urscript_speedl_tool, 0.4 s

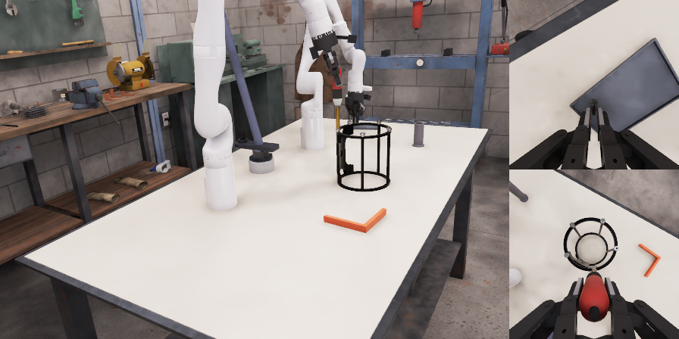R 247 221 1424, 28 96 -3, -8 -1 -100, 31. L 467 552 2174, 0 100 -1, 51 0 -86, 8. Camera 588, -3 34 94, 100 8 0

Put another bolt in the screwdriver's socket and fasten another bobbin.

speedl(in_tool([0.000, 0.000, 0.000, 0.00, 0.00, 0.00]), a=5) # right
rq_move(251) # right
speedl(in_tool([0.001, 0.000, 0.016, 0.01, 0.01, 0.00]), a=5) # left
rq_move(228) # left
